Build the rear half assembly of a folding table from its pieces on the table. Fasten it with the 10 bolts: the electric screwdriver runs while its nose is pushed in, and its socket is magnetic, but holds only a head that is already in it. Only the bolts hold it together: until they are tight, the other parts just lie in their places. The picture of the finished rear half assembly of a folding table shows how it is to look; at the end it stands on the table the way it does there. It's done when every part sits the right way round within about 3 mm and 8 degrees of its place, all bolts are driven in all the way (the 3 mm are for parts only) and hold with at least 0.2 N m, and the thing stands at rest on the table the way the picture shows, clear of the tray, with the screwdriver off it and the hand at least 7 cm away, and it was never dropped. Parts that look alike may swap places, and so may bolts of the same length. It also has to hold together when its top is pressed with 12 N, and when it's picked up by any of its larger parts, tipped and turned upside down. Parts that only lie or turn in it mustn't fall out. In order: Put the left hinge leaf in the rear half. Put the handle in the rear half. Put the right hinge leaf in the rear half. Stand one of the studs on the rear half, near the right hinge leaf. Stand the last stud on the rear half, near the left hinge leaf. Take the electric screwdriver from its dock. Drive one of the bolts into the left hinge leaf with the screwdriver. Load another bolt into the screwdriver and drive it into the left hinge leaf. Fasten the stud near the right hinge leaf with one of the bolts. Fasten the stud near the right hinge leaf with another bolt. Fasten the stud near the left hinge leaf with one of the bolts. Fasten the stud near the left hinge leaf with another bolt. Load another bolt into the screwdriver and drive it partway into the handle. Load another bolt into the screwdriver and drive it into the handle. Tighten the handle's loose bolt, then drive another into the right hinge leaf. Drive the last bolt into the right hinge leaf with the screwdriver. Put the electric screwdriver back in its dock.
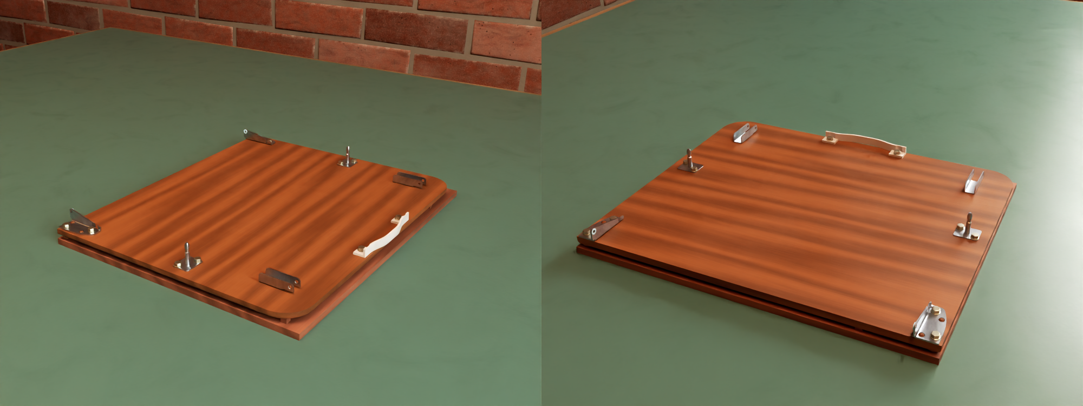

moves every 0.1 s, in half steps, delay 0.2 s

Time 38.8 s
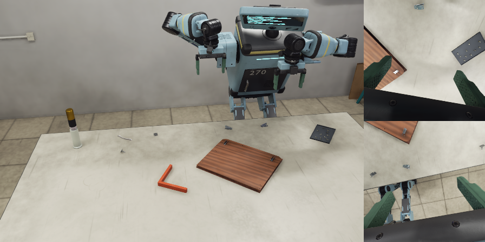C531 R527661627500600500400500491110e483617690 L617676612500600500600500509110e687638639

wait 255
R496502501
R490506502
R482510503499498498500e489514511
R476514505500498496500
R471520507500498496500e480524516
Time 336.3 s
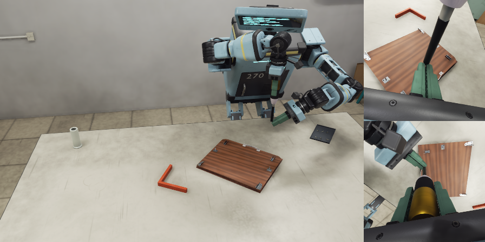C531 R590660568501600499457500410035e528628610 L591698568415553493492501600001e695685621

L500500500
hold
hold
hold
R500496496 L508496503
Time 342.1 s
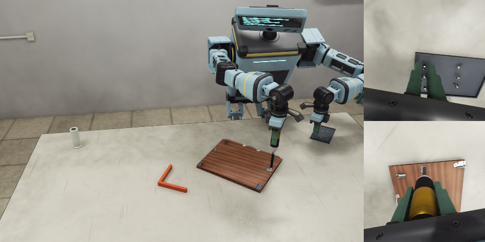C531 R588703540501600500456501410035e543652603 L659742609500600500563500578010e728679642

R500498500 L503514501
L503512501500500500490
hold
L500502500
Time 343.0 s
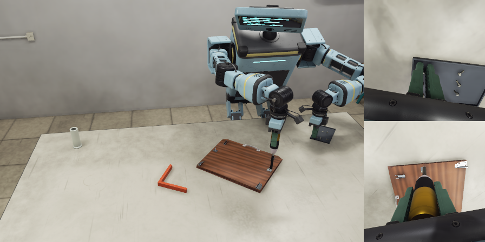C531 R588704540501600500456501410035e543652603 L659745609500600500560500580006e728681643

L508500510500454500500
L508498510500450500500
L508498510500454500500
L507500506500466500500
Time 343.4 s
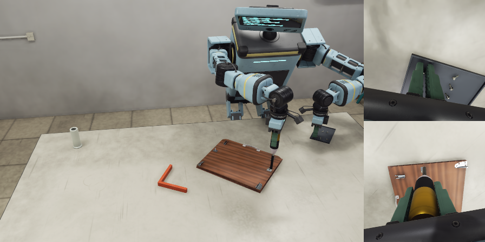C531 R588704540501600500456501410035e543652603 L661745611500600500533500594006e730682645

L503502503500478500514
L501504502500488500505
L501502502
L501492502
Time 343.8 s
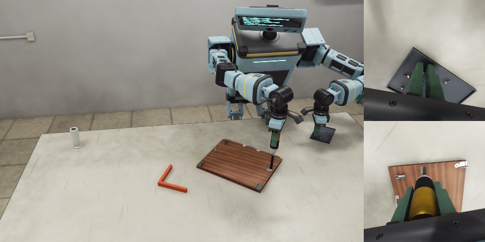C531 R588704540501600500456501410035e543652603 L661745612500600500515500599019e730683646

L503480501
L512474498
L521472494
L523476493
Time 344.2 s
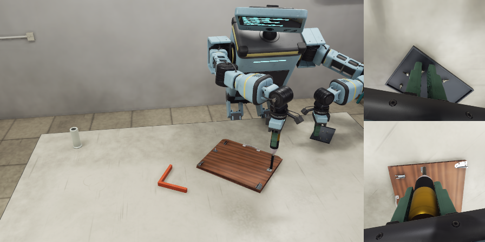C531 R588704540501600500456501410035e543652603 L662742612500600500514500599011e731681647

L520484497500500500503
L513492499
L504498500500500500495
hold
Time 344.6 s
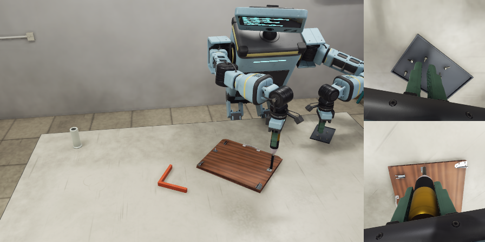C531 R588704540501600500456501410035e543652603 L667738611500600500514500599014e734679649

hold
L500500500
hold
hold
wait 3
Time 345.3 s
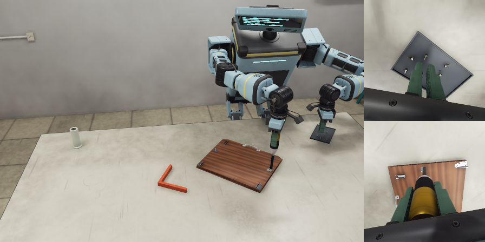C531 R588704540501600500456501410035e543652603 L667738611500600500514500599009e734679649

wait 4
R498500501
R499502503
R499502503
R498502501
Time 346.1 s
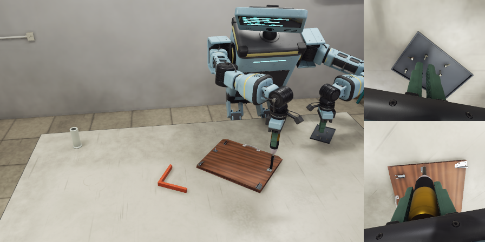C531 R588705540501600500456501410035e542653603 L667738611500600500514500599009e734679649

hold
hold
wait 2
Re499516498
Le499494496
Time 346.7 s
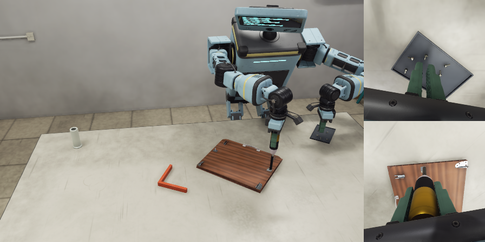C531 R588705540501600500456501410035e542653603 L667738611500600500514500599009e734679649

hold
hold
hold
R501500502
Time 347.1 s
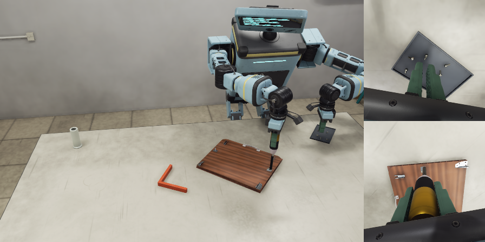C531 R587705540501600500456501410035e542655602 L667738611500600500514500599009e734678649

R501502502
R500502500
R500502500
R500504500
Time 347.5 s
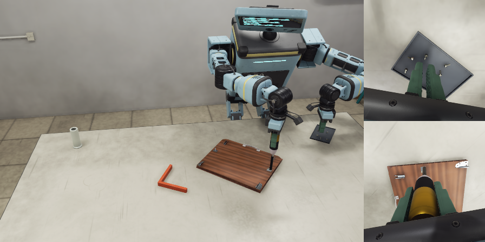C531 R588706540501600500456500410035e542655602 L667738611500600500514500599009e734678649

R500504500
R500502500
R501504502
hold
